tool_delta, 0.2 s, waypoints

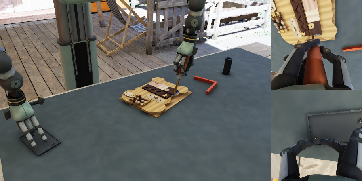R -431 625 751, 2 100 -2, 75 -2 -66, 16, tips 0 -18 129, 23 99 132, 0 16 130, -23 103 129. L 224 504 1065, -15 98 -12, 84 19 51, 27, tips 0 15 144, 23 0 146, 0 -30 147, -23 -1 146. Base. Camera 644, 0 50 87, 100 0 0

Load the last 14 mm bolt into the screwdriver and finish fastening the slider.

R500500501500500500499t500500500i500502497m500500500r500500500 L500493499492500500485t500483492i500500500m500528491r500501500 B500500500
